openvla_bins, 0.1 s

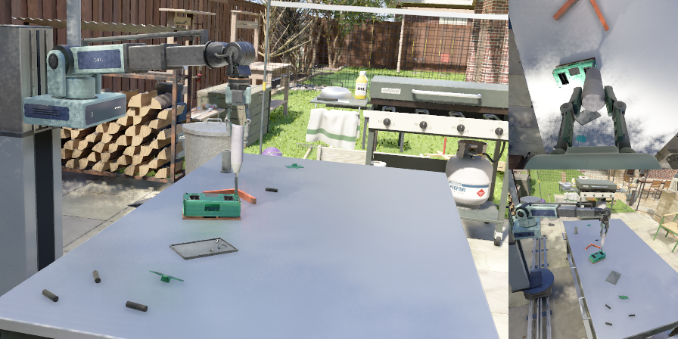R -49 -113 1811, -3 97 22, 100 4 -5, 37. Base. Camera 555, 5 -97 -23

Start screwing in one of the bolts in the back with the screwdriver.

129 128 128 128 128 128 4 128 128 128
